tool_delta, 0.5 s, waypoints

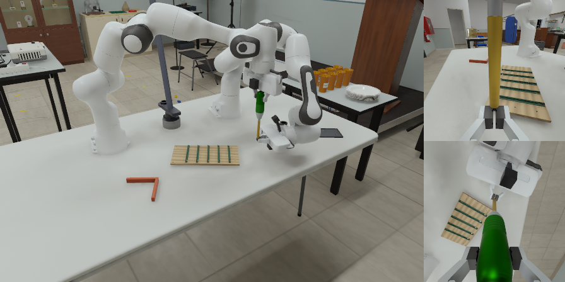R 201 471 1201, -1 100 -2, 55 -1 -83, 36. L 214 672 1203, -97 0 -23, -23 0 97, 3. Camera 786, 0 49 87, 100 0 0

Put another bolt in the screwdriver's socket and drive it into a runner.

R500501496500500500464 L502500500500500500502
